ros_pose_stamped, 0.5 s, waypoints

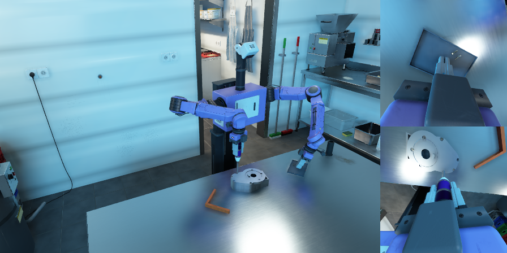R 391 -272 212, 0 1 -100, 22 -98 -1, 35. L 480 135 19, -23 -25 -94, -73 68 -1, 2. Base. Camera 1367 -1051 964, -81 41 -43, 47 88 -5
right_pose: {position: {x: 0.3908, y: -0.2724, z: 0.2121}, orientation: {x: -0.994, y: -0.109, z: 0.000, w: 0.003}}
right_gripper: {position: 0.0350}
left_pose: {position: {x: 0.4803, y: 0.1353, z: 0.0190}, orientation: {x: 0.394, y: -0.903, z: 0.072, w: 0.156}}
left_gripper: {position: 0.0016}
base: {forward: 0.0000, left: 0.0000, turn_left: 0.000}

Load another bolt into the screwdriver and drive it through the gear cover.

right_pose: {position: {x: 0.3910, y: -0.2725, z: 0.2144}, orientation: {x: -0.994, y: -0.109, z: 0.001, w: 0.002}}
right_gripper: {position: 0.0250}
left_pose: {position: {x: 0.4800, y: 0.1354, z: 0.0180}, orientation: {x: 0.393, y: -0.903, z: 0.072, w: 0.157}}
left_gripper: {position: 0.0000}
